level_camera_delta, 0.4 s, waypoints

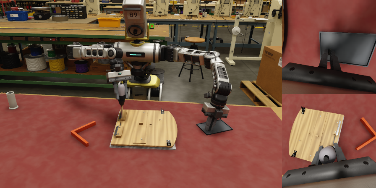R -90 474 994, 16 90 -40, -92 0 -38, 33. L 332 611 934, -18 98 -2, 98 18 12, 10. Base. Camera 628, 0 42 91, 100 0 0

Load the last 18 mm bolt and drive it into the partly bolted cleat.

R500509499501500500491 L500494499500500500500
